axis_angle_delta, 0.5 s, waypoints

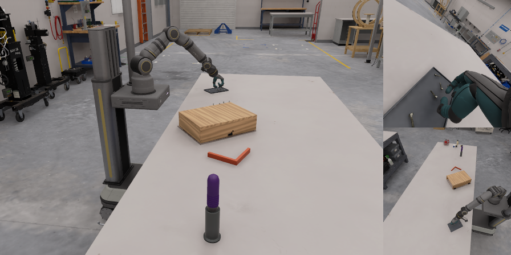R 473 379 23, -5 6 -100, 82 58 0, 4, tips 15 27 90, 15 51 91, 5 36 62. Base. Camera 664 -1666 607, -17 90 -40, 98 18 -1

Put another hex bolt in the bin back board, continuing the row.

position: -1.1 1.2 -2.1; rotation: 0.94 0.30 0.13 0.4; gripper: 0.3; thumb: 0.0 0.0 0.0; index: 0.0 -0.1 0.0; middle: 0.0 0.0 0.0
base: 0.0 0.0 0.0
